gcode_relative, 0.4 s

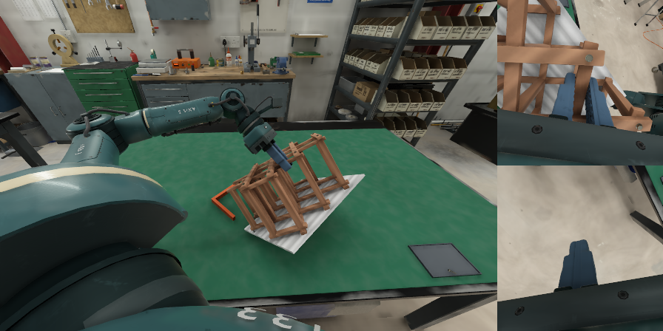R 399 -289 273, 0 0 -100, 94 34 0, 0. L 438 236 289, 14 -78 -61, -88 -38 30, 14. Base. Head 42 38. Camera 94 58 578, 59 53 -62, 67 -74 0

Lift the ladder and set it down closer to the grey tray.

T2 G91 G1 X20.6 Y-15.8 Z-2.5 A0.5 B1.4 C5.6 S0.0
